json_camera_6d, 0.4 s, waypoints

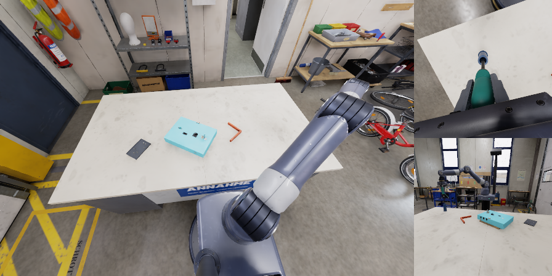R 605 -71 750, 0 60 80, -99 8 -7, 31. Base. Head -6 54. Camera 843, 0 -59 -81
{"arm": {"position": [0.605, -0.071, 0.750], "rotation": [0.108, 0.798, -0.592, -0.994, 0.085, -0.068], "gripper": 0.031}, "base": [0.000, 0.000, 0.000], "head": [-0.103, 0.941]}

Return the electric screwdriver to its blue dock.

{"arm": {"position": [0.608, -0.032, 0.808], "rotation": [0.117, 0.797, -0.592, -0.993, 0.091, -0.073], "gripper": 0.001}, "base": [0.000, 0.000, 0.000], "head": [-0.104, 0.941]}
